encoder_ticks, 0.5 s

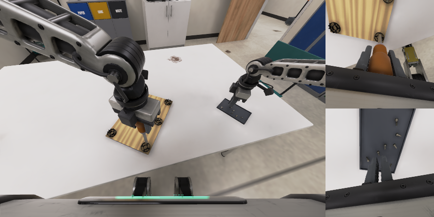R joints 93 55 -116 82 -85 67 140, 485 -360 34, 0 0 -100, -91 42 0, 7. L joints 121 24 -114 131 -73 65 74, 279 65 164, -1 1 -100, -39 -92 0, 37. Torso joints 360. Base. Head 0 52. Camera 115 0 466, 62 0 -79, 0 -100 0
3102,2672,730,2977,1083,2811,3642,7,3422,2324,752,3534,1216,2791,2886,37,360,0,0,2048,2047,2640

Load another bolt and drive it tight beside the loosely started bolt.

3088,2666,730,2967,1081,2798,3640,9,3416,2320,746,3536,1204,2785,2894,27,360,0,0,2048,2048,2639
